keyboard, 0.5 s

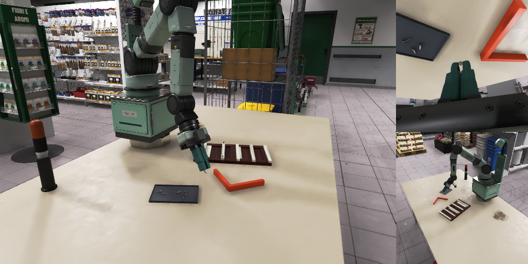R 21 373 761, 35 83 -44, 77 1 63, 6. Camera 450, 0 32 95, 100 0 0

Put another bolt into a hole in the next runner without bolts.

> d47 r1 w91 i12 q10 j12 x6
